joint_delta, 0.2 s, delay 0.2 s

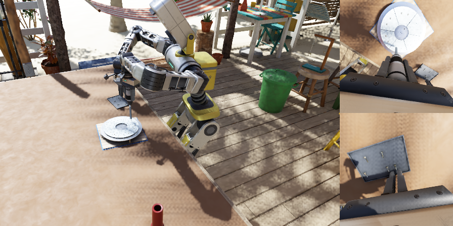R joints 105 59 -125 120 -94 67 42, 366 -253 34, 0 0 -100, 30 -95 0, 7. L joints 114 30 -100 115 -70 83 -60, 353 72 192, 0 0 -100, 62 -79 0, 33. Torso joints 330. Base. Camera 498 1232 873, -25 -79 -55, -96 28 4

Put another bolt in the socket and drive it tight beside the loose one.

R483488499484492486482501 L497497499505496496507490 B500500500
